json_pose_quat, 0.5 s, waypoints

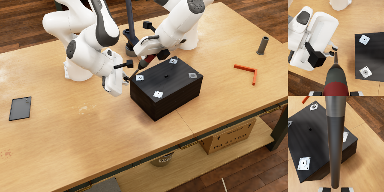R 473 -236 234, 12 69 -71, 90 -39 -22, 13. L 543 -157 389, -39 -36 -85, -23 93 -29, 36. Camera 1279 -528 998, -64 30 -71, 43 91 0
{"right": {"position": [0.473, -0.236, 0.234], "rotation": [0.285, -0.794, -0.476, -0.248], "gripper": 0.013}, "left": {"position": [0.543, -0.157, 0.389], "rotation": [0.217, 0.079, -0.958, 0.171], "gripper": 0.036}}

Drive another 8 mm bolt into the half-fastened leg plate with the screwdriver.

{"right": {"position": [0.463, -0.276, 0.241], "rotation": [0.289, -0.855, -0.376, -0.211]}, "left": {"position": [0.542, -0.143, 0.394], "rotation": [0.212, 0.099, -0.959, 0.162], "gripper": 0.000}}
